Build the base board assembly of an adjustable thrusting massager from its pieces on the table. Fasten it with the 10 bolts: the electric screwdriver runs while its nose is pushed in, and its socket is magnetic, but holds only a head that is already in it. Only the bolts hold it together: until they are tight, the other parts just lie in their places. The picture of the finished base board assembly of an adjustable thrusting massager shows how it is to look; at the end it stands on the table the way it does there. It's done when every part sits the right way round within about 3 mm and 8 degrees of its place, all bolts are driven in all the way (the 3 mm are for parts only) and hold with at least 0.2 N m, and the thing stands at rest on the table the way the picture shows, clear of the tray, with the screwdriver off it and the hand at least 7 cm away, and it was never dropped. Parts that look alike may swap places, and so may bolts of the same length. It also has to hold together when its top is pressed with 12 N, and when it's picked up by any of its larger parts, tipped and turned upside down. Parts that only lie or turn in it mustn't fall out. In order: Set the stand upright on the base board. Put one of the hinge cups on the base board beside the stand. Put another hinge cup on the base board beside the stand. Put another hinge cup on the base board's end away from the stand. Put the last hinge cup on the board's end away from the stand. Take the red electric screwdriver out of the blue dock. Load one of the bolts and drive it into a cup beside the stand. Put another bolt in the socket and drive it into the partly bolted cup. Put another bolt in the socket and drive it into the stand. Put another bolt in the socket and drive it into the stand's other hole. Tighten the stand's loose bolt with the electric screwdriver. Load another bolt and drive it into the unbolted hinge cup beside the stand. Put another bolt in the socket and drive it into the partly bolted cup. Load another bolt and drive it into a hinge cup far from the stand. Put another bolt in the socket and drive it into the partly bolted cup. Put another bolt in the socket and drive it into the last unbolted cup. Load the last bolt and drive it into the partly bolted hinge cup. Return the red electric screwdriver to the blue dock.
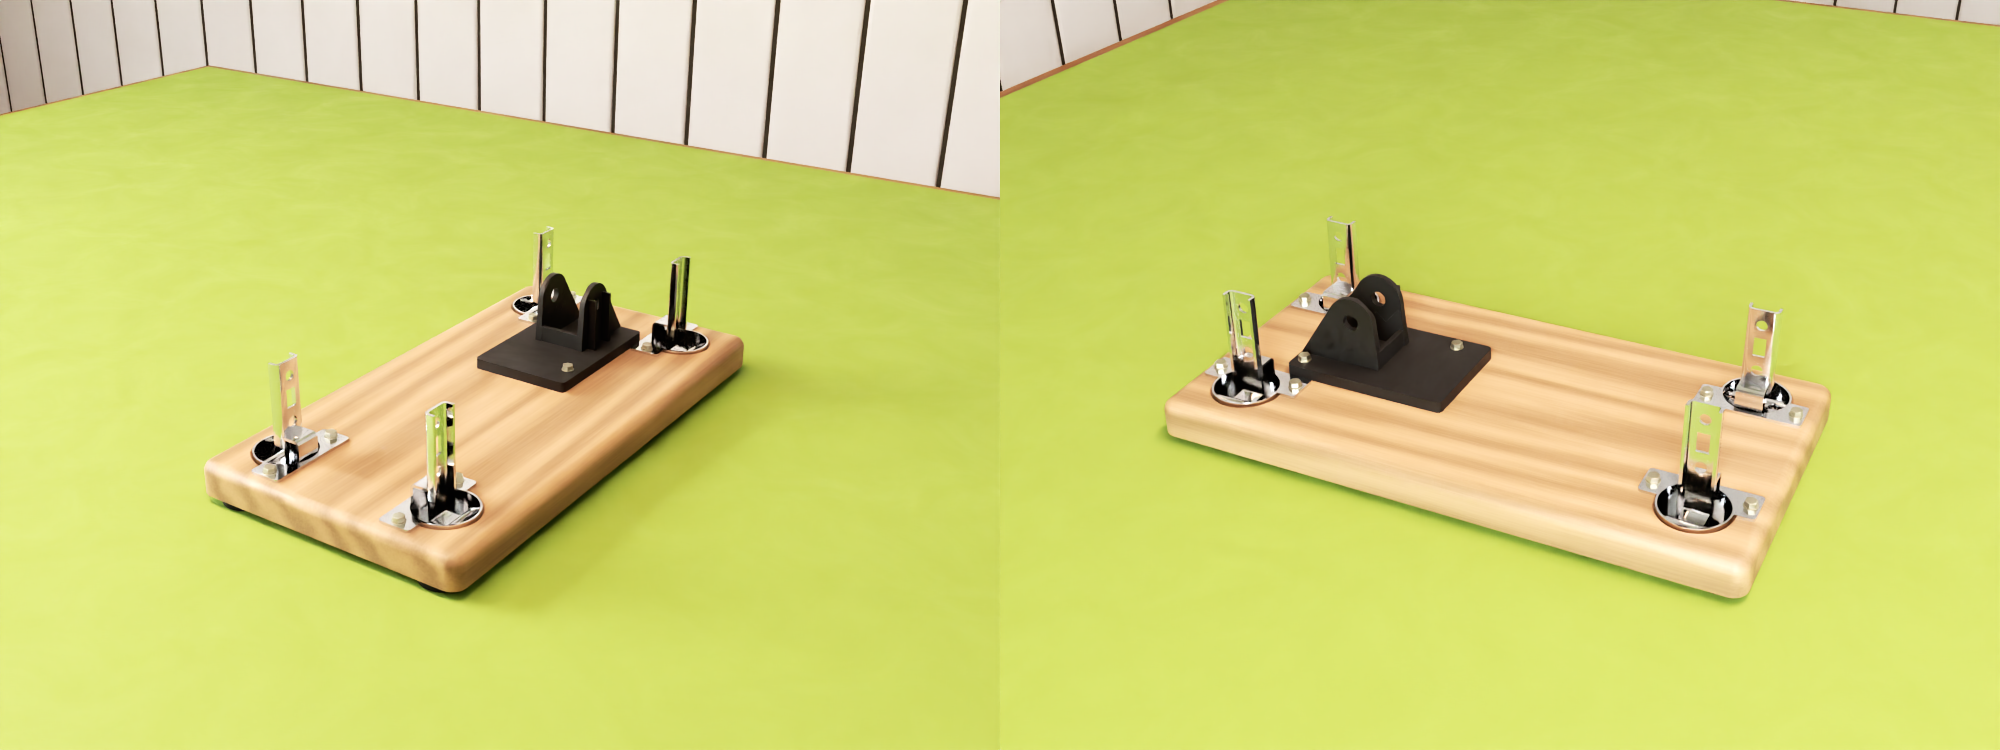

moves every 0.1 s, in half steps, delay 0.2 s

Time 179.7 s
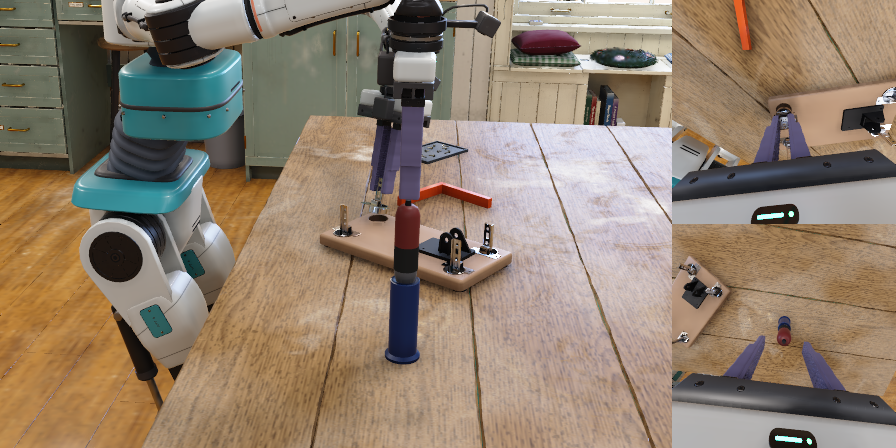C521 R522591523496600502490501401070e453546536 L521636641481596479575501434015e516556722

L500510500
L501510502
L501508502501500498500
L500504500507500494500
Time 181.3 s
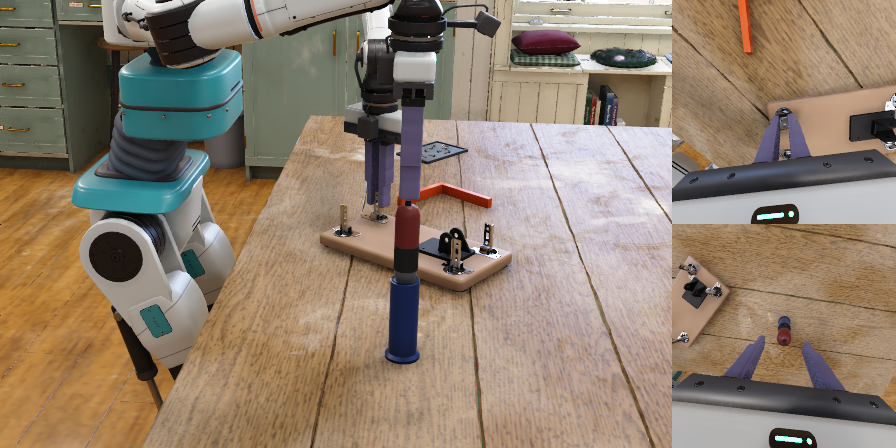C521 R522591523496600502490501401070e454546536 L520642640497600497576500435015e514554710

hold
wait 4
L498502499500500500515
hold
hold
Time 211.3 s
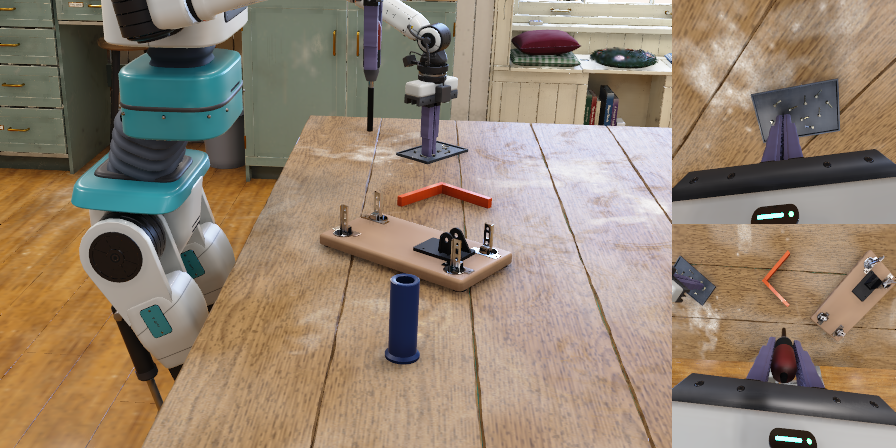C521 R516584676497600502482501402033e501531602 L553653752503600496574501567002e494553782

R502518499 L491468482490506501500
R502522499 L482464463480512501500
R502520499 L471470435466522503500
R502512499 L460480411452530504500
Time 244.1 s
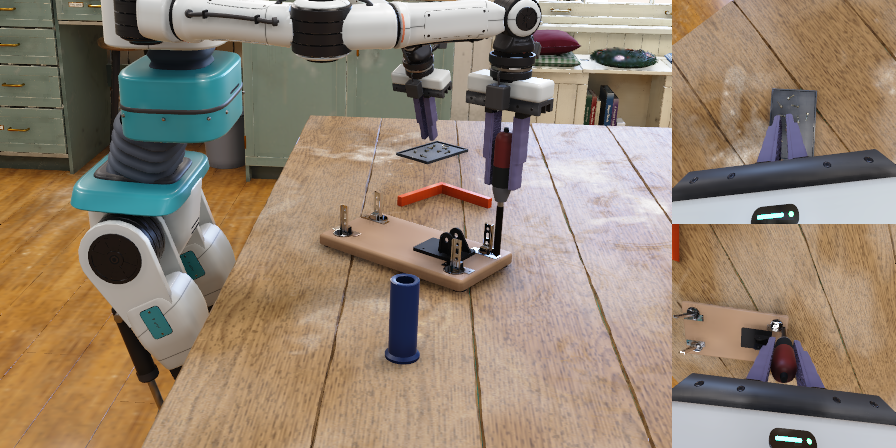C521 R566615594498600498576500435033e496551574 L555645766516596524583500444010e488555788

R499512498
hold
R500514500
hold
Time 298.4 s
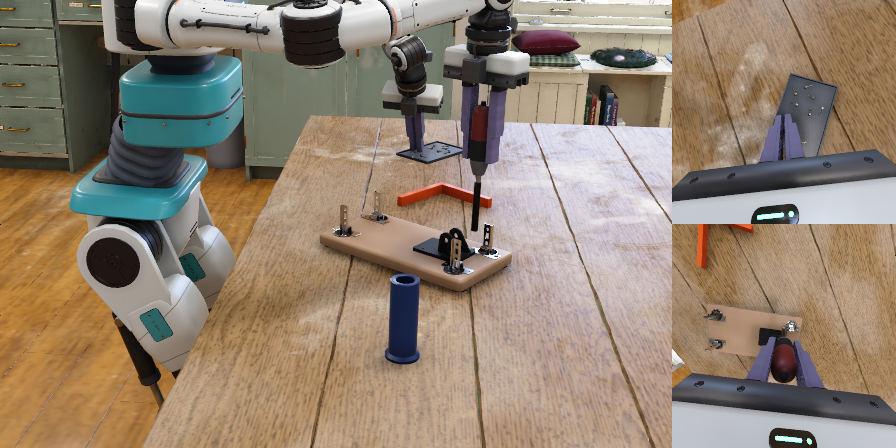C521 R557607601498600498576500435033e493552568 L548652763512593536594501466005e493559783

L499500498498500501500
L499500496494500502500
L501500496488500503500
L501502496485498504500
L500502494481500507500
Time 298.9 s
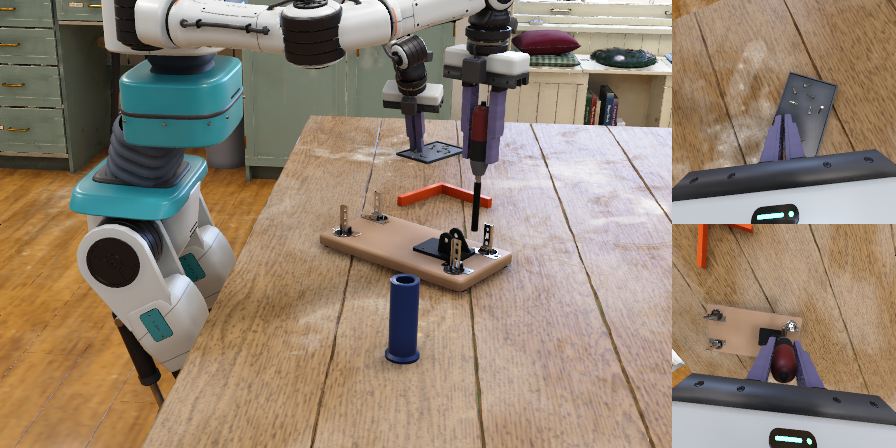C521 R557607601498600498576500435033e493552568 L548652762511594533594501466005e492559784

L500502492479500507500
L499504496475500508500
L498506499470500512500
L500504500470500512500
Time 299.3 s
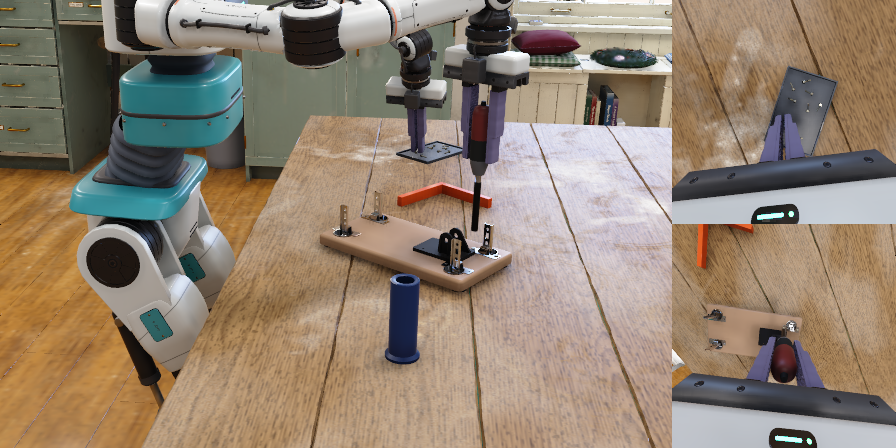C521 R557607601498600498576500435033e493552568 L548652761506598518594501467005e490559786

L503504503473500509500
L503506503483500505500
L501506502
L501506502500500500500
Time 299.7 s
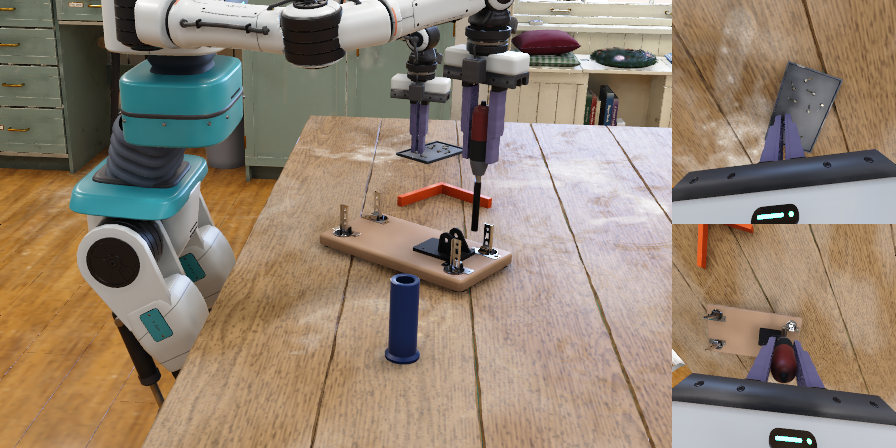C521 R557607601498600498576500435033e493552568 L548653761498600497594501466005e487559789

hold
L501508502500500500495
hold
hold
hold
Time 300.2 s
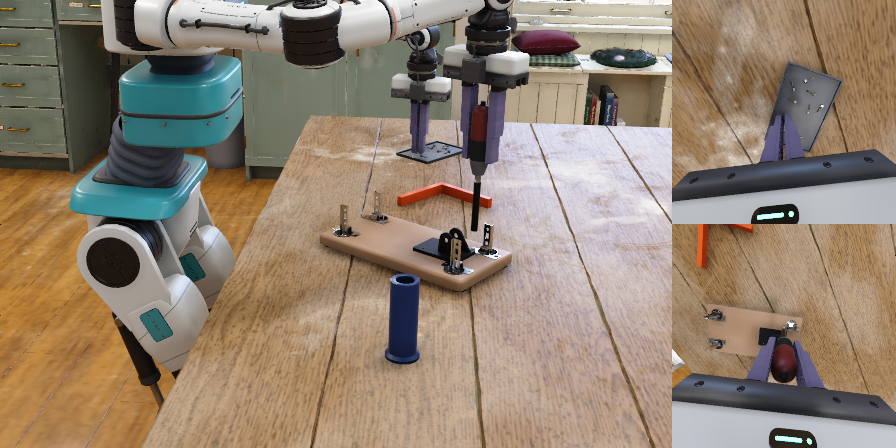C521 R557607601498600498576500435033e493552568 L548653761497600495594501466005e486560789

hold
hold
hold
hold
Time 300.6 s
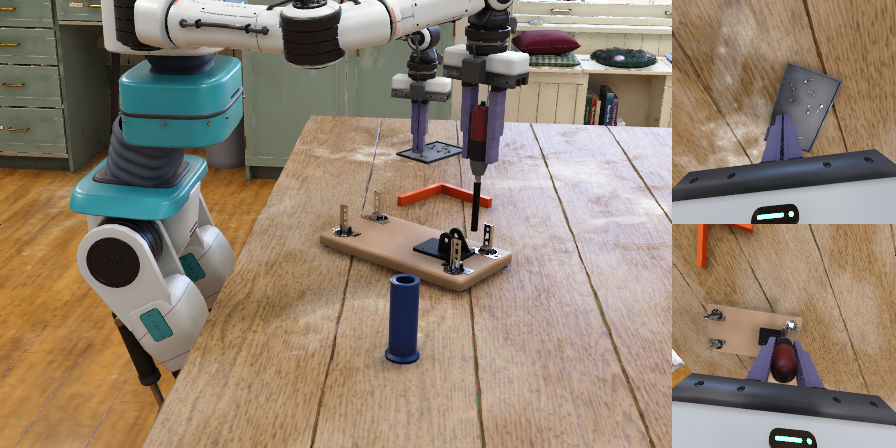C521 R557607601498600498576500435033e493552568 L548653761498600495594501466002e486560789

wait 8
R502492501 L498500501
R502484501 L498492499
R501470502 L495478487494500502500
R498454501 L488466468486498504500
R492448510500504500500 L479466442473496507500
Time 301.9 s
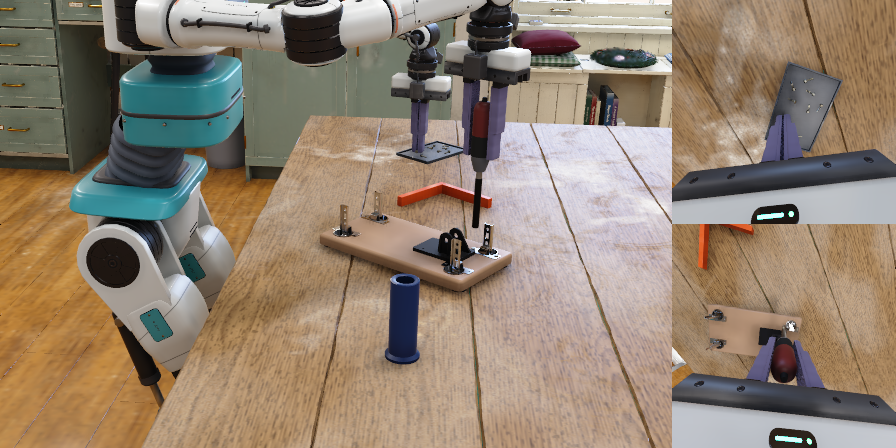C521 R558604601498600498576501435033e493551569 L548652760497600495594501466002e486560789

R485452522500510500500 L470476415457496509500e486498510
R476464543500516500500 L463482396447494512500
R463476565500526500500e502484508 L459484389443494513500
R456486578500532500500e503482510 L456484387441494513500e487524505
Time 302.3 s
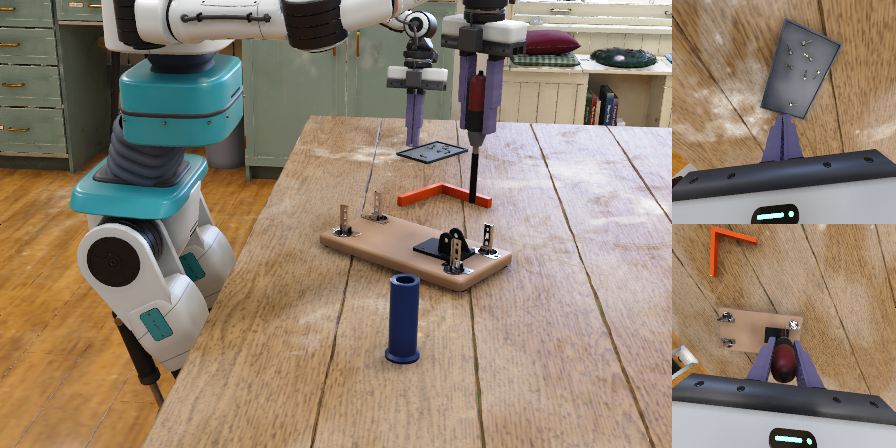C521 R555594605498600498572500431033e493547569 L542646745492595470595498469002e483559791

R454488584500534500500 L458480385442494515500
R452490587501534502500 L458478387442494515500
R450492585502534501500e509478527 L455480390442496515500
R452488585502536499500 L455478392442496515500e497544490
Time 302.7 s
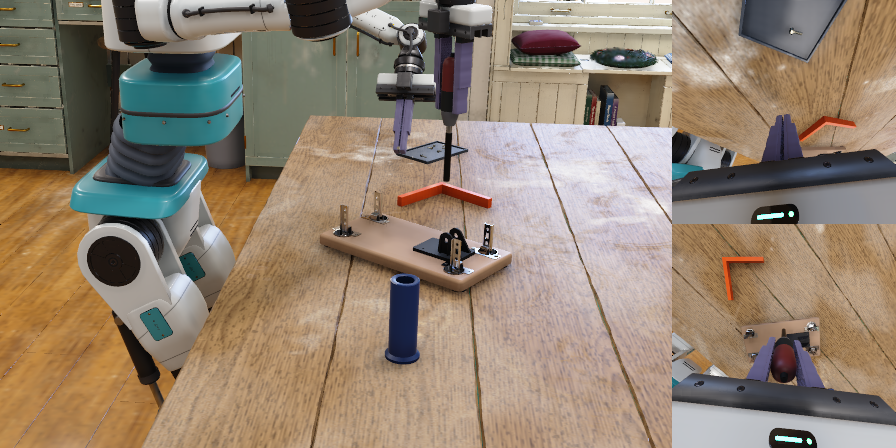C521 R545591623498600498553500415033e494543572 L533642719485572432597496475002e480563793

R451488583500536500500 L455474392442496517500
R451490583501536502500 L461476397446496516500
R451492583501536502500 L465478404450498515500
R453488582502534499500 L470480417461498510500
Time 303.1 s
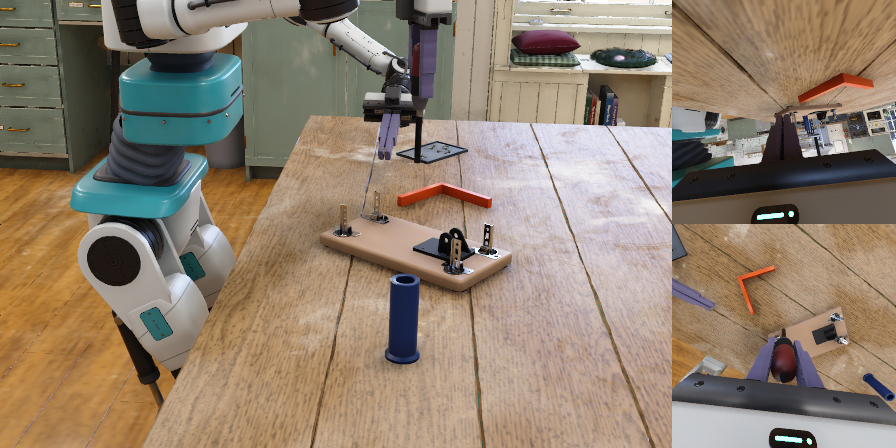C521 R535589643498600499529500404033e497538579 L523637695481535408598499479002e480573790

R452490585502534499500 L477488434477498506500
R453492582500534500500 L484492455488500503500
R455494580500534500500 L493498473
R463502565502528499500 L496500486
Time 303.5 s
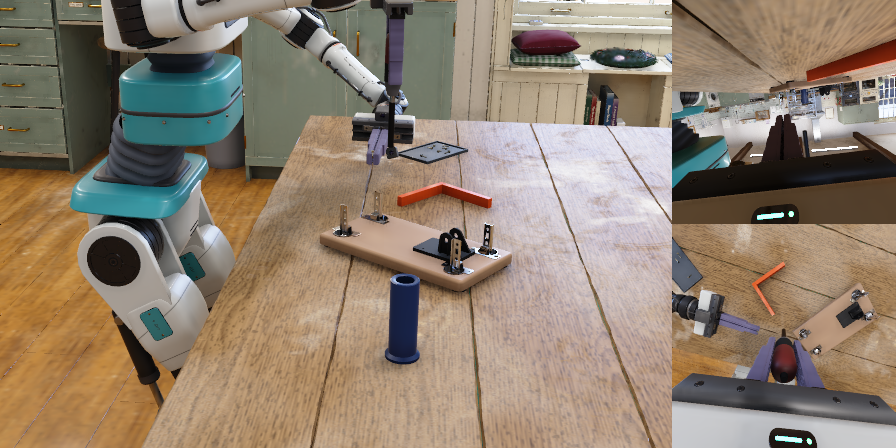C521 R524587662498600500502501400033e500536590 L517633677480509402598500480002e481585784

R474514544502518499500
R486518524501510502500
R494516510501506502500 L500500500
R499510502
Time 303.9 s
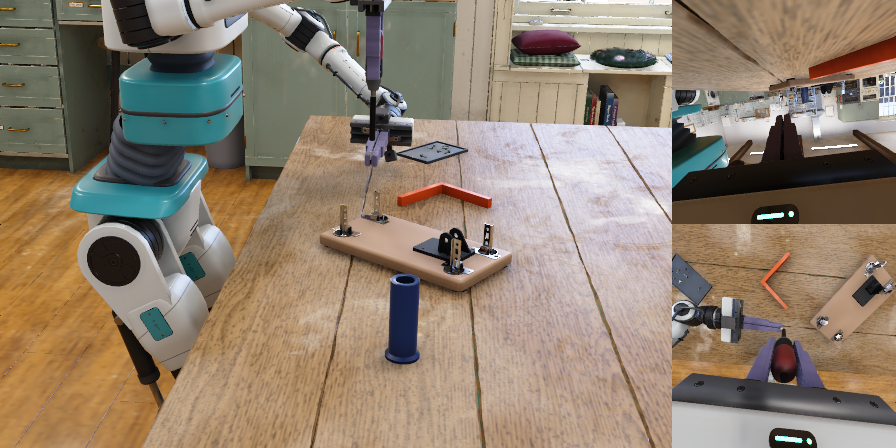C521 R517589675498600501484501401033e501534601 L516633675480509402598500480002e481587783

R500504500
hold
hold
hold
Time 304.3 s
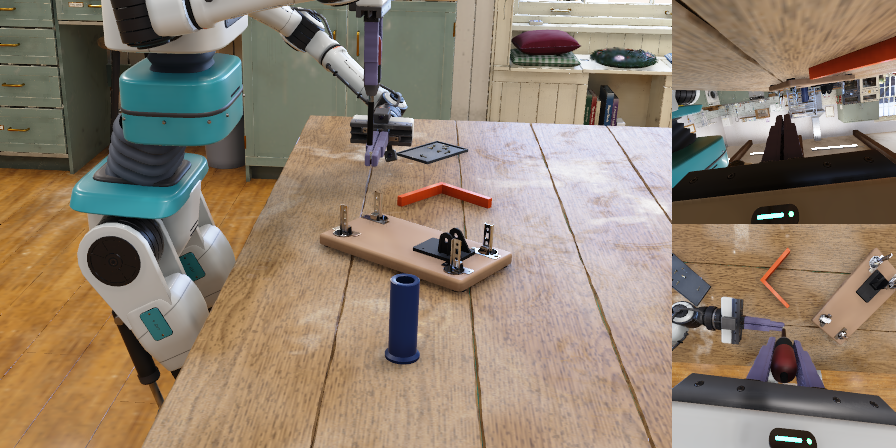C521 R517591676497600501482501402033e502535602 L516633675480509402598500480002e481587783

hold
hold
L500500500500500500509
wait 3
L500500500500500500509
hold
L500500500500500500509
hold
hold
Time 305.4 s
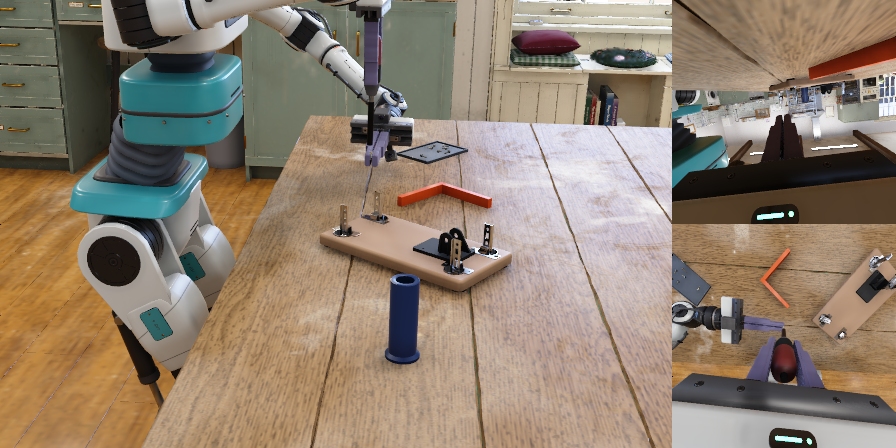C521 R517591676497600501482501402033e502535602 L516633675480509402598500480003e481587783

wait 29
R502502499
R503510497499500498500
R503514497
R502512499
R501510502
R501510502
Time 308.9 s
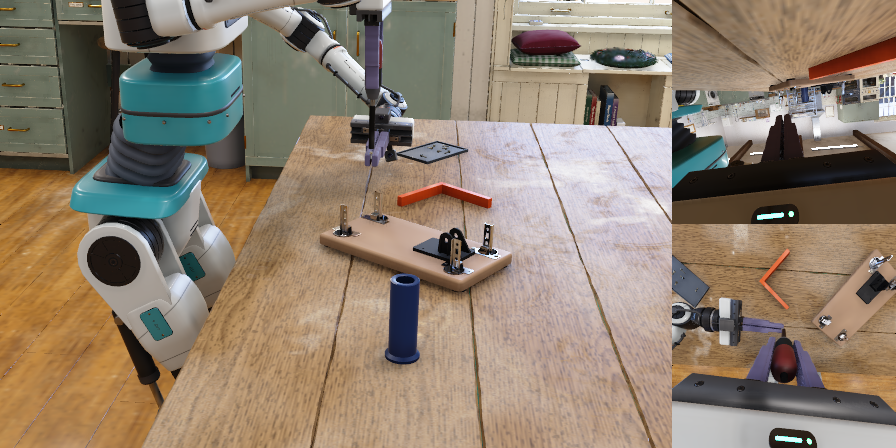C521 R517593676498600501482501402033e502536601 L516633675480509402598500480003e481587783

R500508500 L498498499498500501500
R500504500 L499496498492500502500
R500504500 L499496498488500501509
R501502502
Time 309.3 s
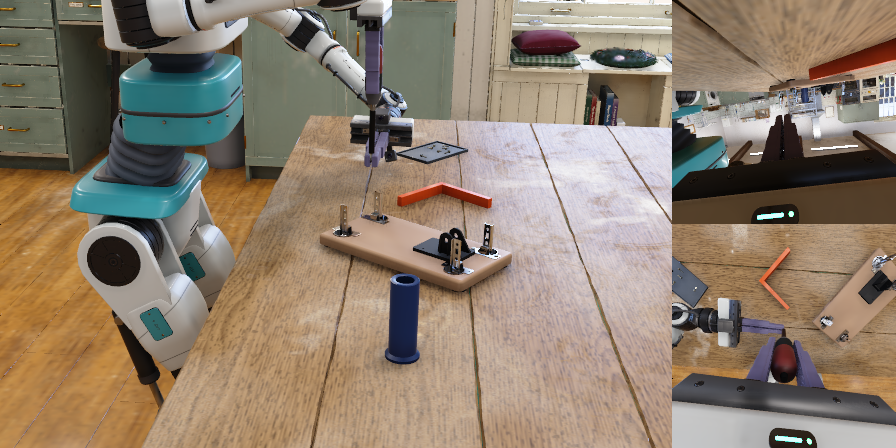C521 R518596676498600501482501402033e502537602 L516633675480509402598500480003e481587783

hold
R499500502
hold
R501502504
